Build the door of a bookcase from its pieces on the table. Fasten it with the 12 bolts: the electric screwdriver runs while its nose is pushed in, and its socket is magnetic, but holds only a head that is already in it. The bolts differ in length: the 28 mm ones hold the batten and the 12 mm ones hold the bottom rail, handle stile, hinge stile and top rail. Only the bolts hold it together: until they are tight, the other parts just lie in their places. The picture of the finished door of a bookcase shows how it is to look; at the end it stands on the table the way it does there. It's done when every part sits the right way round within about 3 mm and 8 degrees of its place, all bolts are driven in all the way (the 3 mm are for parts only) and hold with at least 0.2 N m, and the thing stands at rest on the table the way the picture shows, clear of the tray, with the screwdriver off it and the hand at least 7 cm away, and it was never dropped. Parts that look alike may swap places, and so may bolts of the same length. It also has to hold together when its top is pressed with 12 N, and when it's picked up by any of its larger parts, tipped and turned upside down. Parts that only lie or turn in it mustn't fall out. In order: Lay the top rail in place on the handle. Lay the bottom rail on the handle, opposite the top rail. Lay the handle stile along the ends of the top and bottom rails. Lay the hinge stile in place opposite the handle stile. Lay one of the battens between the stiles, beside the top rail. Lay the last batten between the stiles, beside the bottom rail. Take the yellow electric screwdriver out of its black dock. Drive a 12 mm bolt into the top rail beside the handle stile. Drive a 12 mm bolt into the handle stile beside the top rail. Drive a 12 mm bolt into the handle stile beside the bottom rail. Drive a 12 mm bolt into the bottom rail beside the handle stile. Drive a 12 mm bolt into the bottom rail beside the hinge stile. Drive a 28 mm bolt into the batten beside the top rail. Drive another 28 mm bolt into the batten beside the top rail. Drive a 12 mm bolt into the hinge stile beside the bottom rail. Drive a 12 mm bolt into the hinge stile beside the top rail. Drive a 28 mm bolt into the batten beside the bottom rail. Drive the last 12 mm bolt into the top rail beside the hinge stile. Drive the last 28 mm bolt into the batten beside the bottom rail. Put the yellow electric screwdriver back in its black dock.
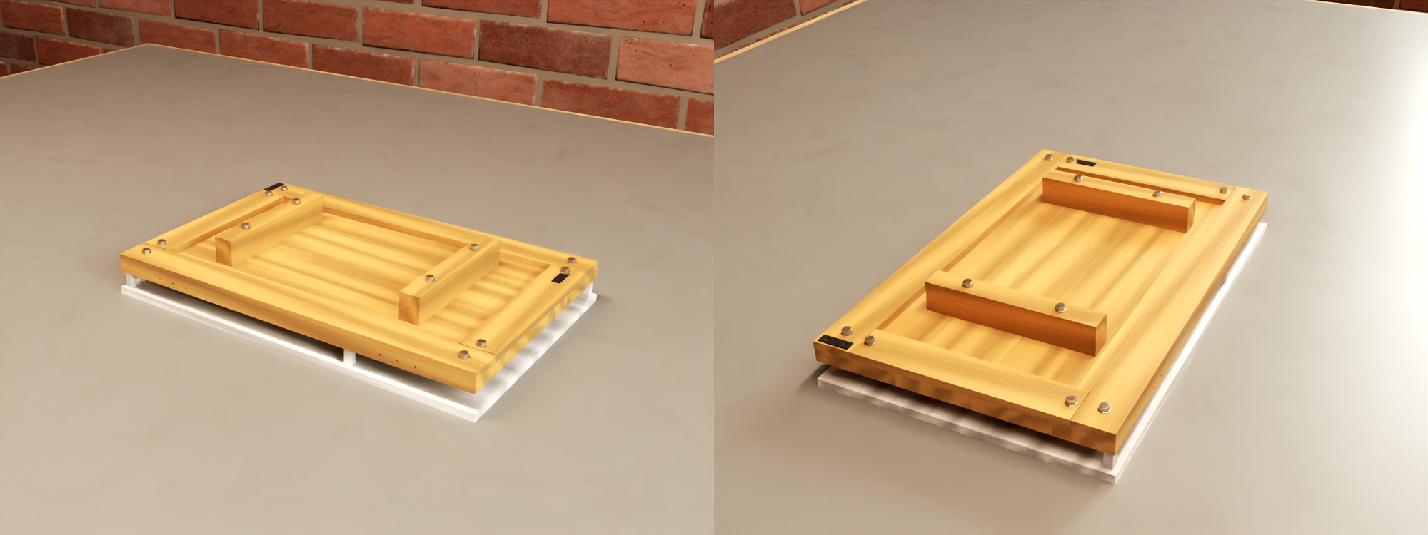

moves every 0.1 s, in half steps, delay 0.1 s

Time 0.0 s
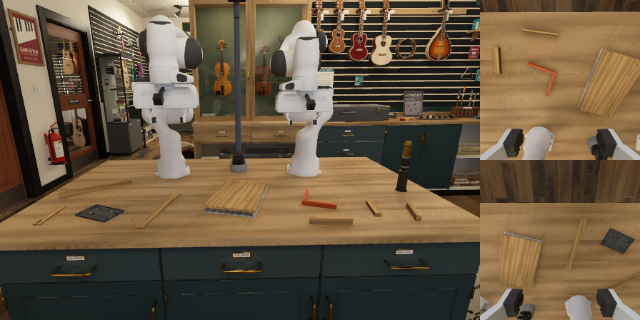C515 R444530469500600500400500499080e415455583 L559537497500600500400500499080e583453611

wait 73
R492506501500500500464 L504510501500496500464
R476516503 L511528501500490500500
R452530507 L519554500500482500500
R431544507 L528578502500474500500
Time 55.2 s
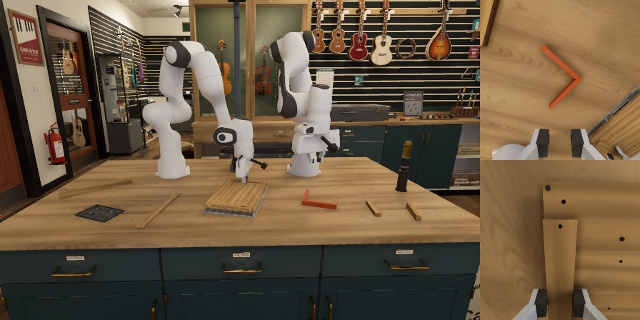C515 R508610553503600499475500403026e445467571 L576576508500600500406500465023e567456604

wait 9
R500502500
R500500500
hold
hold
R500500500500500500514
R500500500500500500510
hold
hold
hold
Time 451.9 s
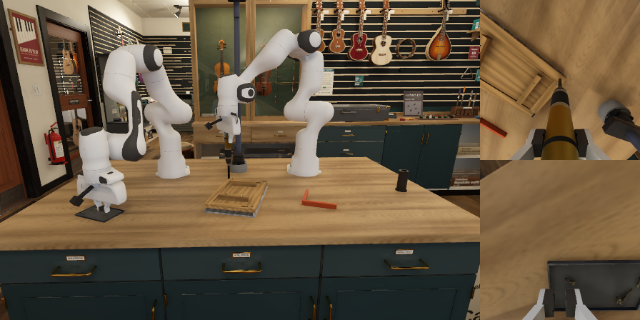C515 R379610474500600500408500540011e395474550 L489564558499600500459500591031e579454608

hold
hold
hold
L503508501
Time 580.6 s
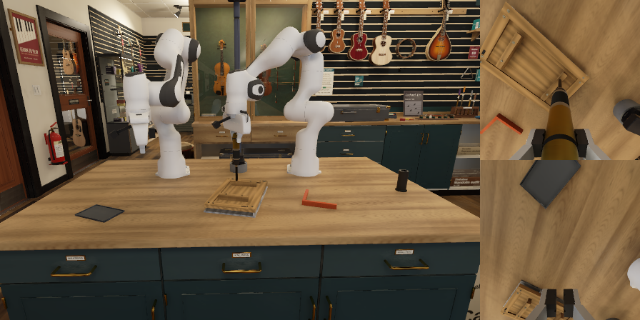C515 R407564508500600500465499594007e427455609 L498560541498600499453500588031e582453606

L503446501
L501454502
L500476500
L500492500
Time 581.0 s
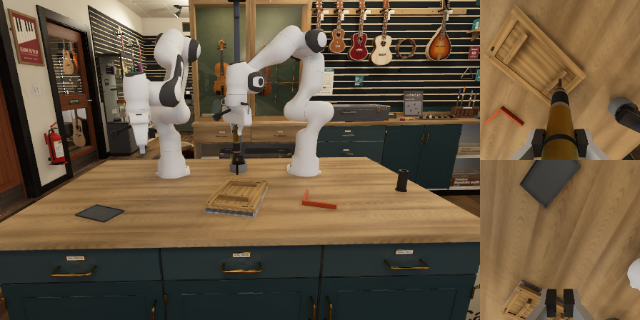C515 R407564508500600500465499594007e427455609 L498552541499600499452500588031e584453610

hold
hold
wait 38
L508494498
L522484491
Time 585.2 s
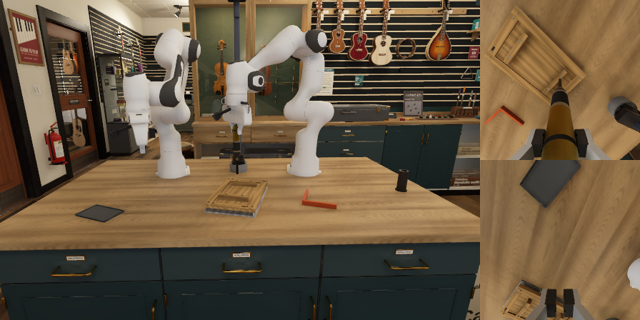C515 R407564508500600500465499594007e427455609 L499551541499600499453500588031e585453611

L545476482
L573470473
L590468467
L595472464500500500500
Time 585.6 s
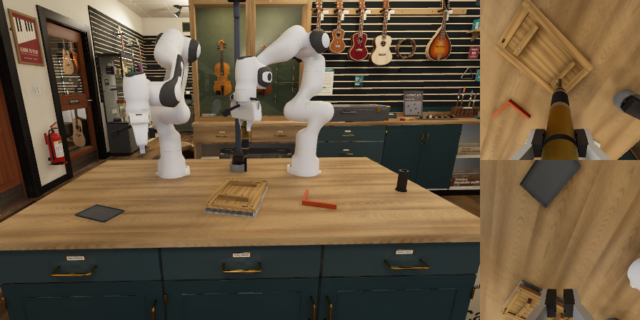C515 R407564508500600500465500594007e427455609 L513546535498600499453500588031e591454618

L597478461
L600482458
L601484460499500498500
L601490462
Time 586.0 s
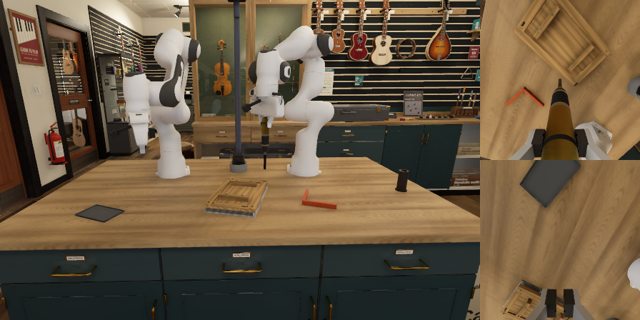C515 R407564508500600501465499594007e427455609 L536542526498600499453500588031e596455624

L599496462500502500500
L600500464
L600500464
L600498464499500498500
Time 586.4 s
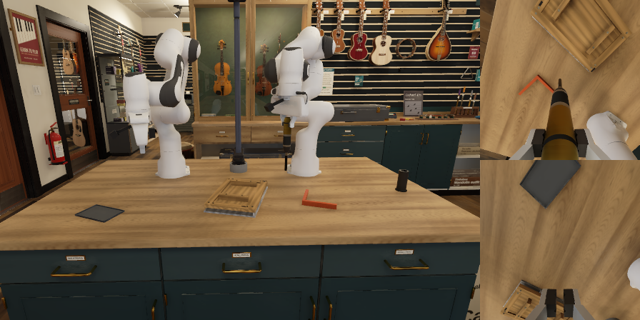C515 R407564508500600500465500594007e427455609 L555542519497600499454499589031e598456627

L603498467
L607498474499500498500
L610496482
L610494488
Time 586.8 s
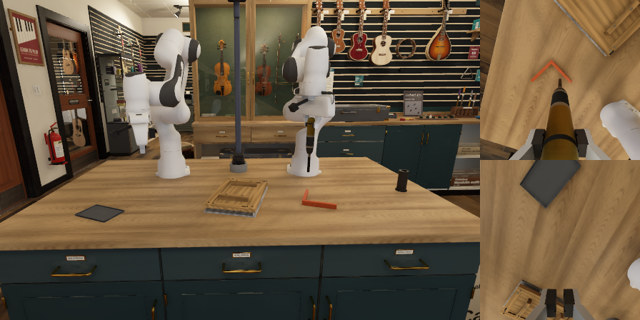C515 R407564508500600500465500594007e427455609 L577541514498600499455500589031e599457628

L611494494499500498500
L611496500
L611498505500502500500
L608500510
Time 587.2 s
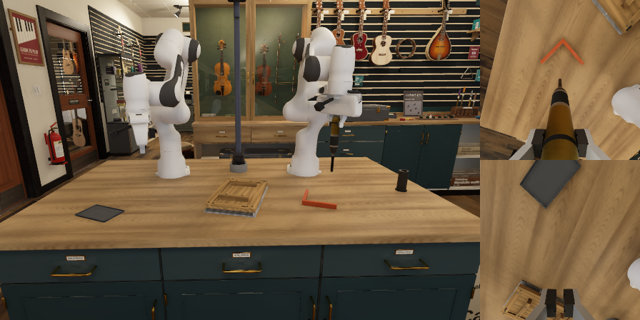C515 R407564508500600500465500594007e427455609 L601541513497600499456500590031e600457630

L605500515
L603498522
L603498528499500498500
L604498530
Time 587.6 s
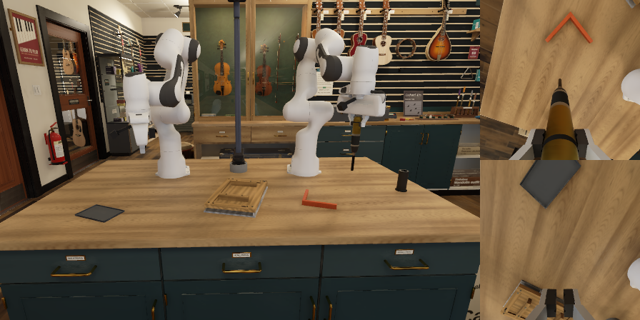C515 R407564508500600500465500594007e427455609 L623541518497600499457500590031e600458632

L606500531
L610498535
L610498536499500498500
L608498537499502498500
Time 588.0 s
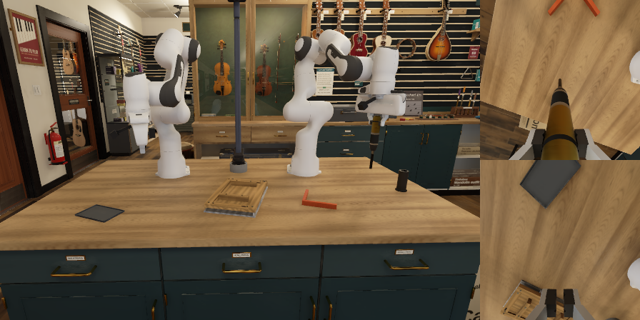C515 R407564508500600500465500594007e427455609 L646541525497600498457500590031e601458633

L606500536
L603500533
L602502531
L600502531
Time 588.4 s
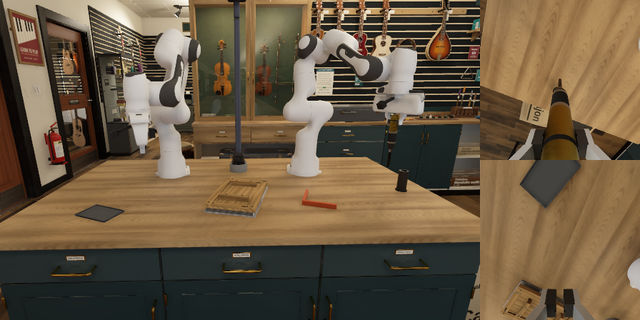C515 R407564508500600500465500594007e427455609 L670542533497600498458500591031e603457628

L591502530
L574506523
L555510514501502497500
L530514507
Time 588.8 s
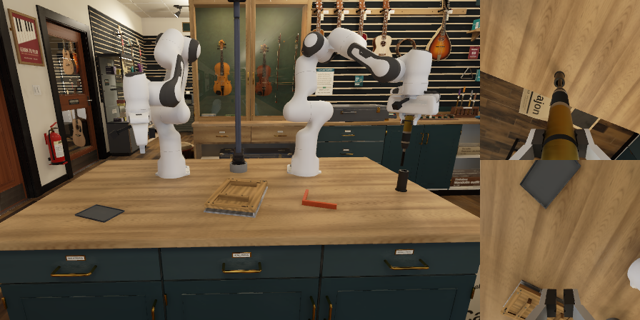C515 R407564508500600500465500594007e427455609 L684544538497600499459500591031e606456621

L513512502
hold
hold
hold
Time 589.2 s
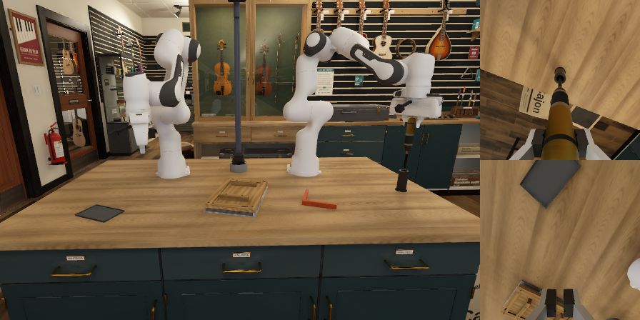C515 R407564508500600500465499594007e427455609 L685545538498600499459500591031e606456619

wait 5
L498510501
L498528501
L498546501
L497556499
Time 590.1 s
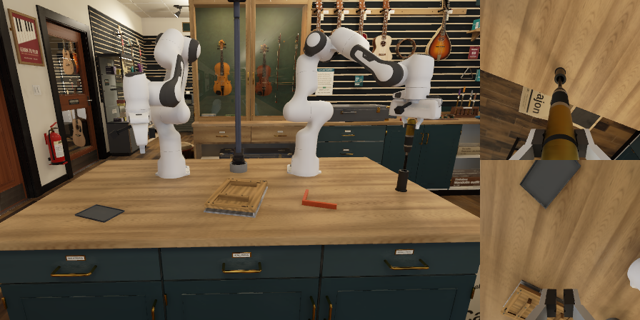C515 R407564508500600500465499594007e427455609 L685551538498600499459500591031e607455617

L498562501
L500566500
L500558500
L498548501
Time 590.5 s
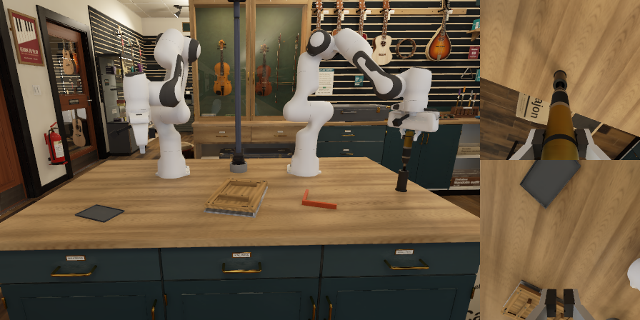C515 R407564508500600500465499594007e427455609 L685563538498600499459500591031e608455607

L500532500
L500520500
L500510500
L500508500
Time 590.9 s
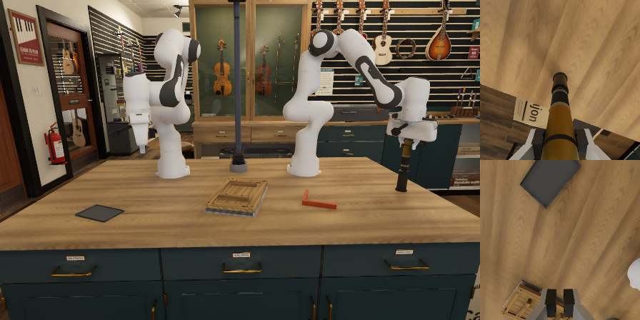C515 R407564508500600500465499594007e427455609 L685570538498600499459500591031e608455601

hold
hold
L500500500499500503500
hold
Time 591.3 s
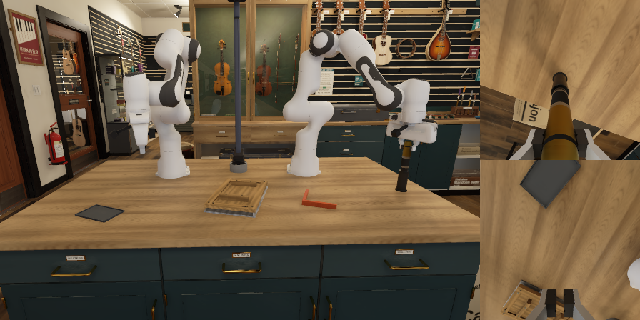C515 R407564508500600500465500594007e427455609 L685570538498600499459500591031e608455600

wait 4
L500498500
hold
L499500498498500501527
hold
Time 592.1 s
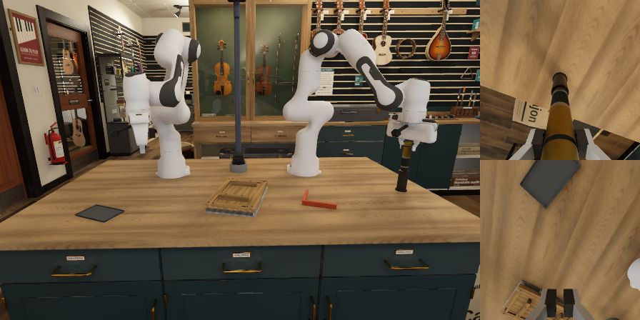C515 R407564508500600500465500594007e427455609 L685570538498600499459500591031e608455600

hold
hold
L501500502
hold
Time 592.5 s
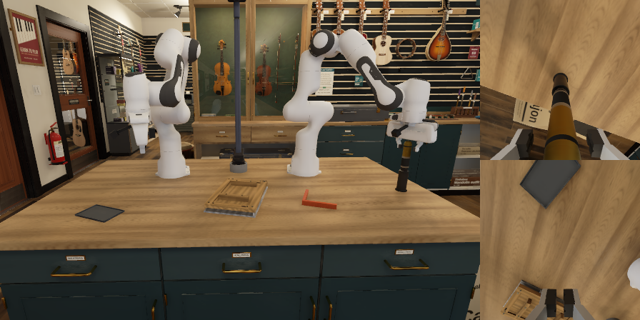C515 R407564508500600500465499594007e427455609 L685570538498600498459500591058e608455600

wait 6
L500490500
L498476501
L500458500
L499448498
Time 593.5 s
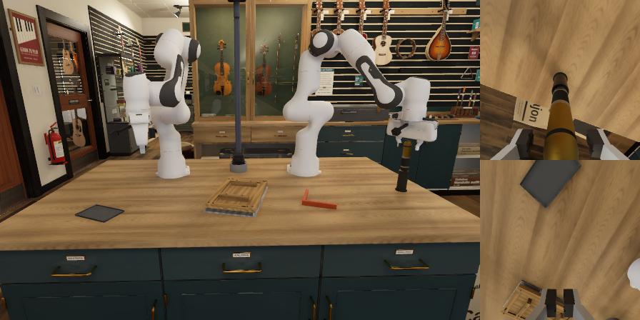C515 R407564508500600500465499594007e427455609 L685567538498600498459500591058e608455605

L500448500
L501456502
L501468502
L502480499
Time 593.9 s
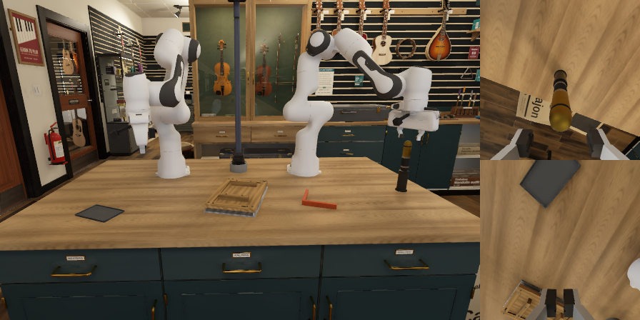C515 R407564508500600500465499594007e427455609 L685556538498600498459501591058e607455613

hold
hold
L500500500
hold
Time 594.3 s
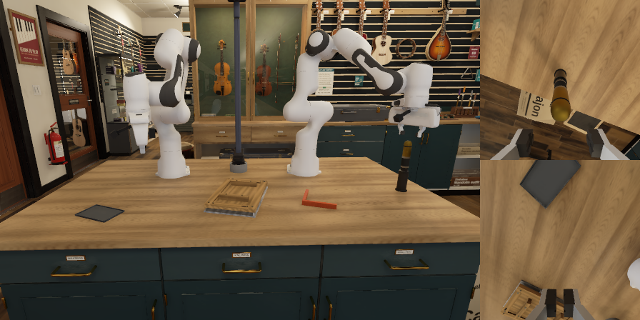C515 R407564508500600500465499594007e427455609 L685555538498600498459500591058e607455614

hold
hold
hold
hold
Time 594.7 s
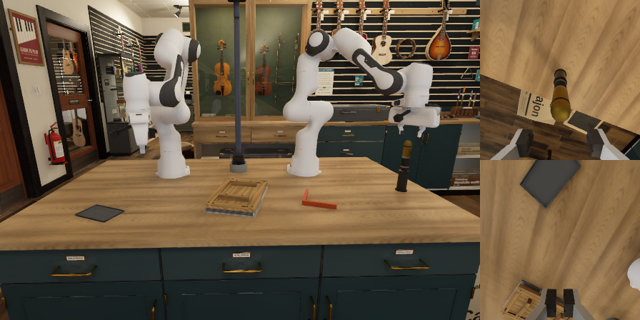C515 R407564508500600500465499594007e427455609 L685555538498600498459500591058e607455614

hold
hold
hold
hold
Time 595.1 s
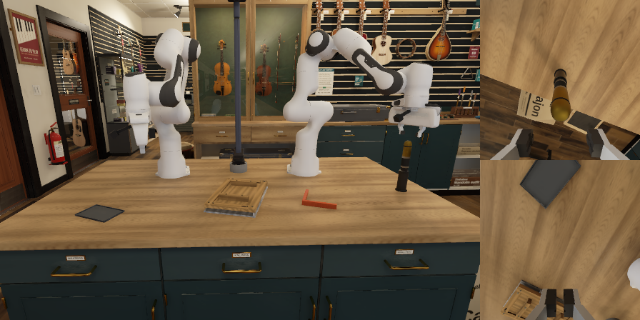C515 R407564508500600500465500594007e427455609 L685555538498600498459500591058e607455614

done
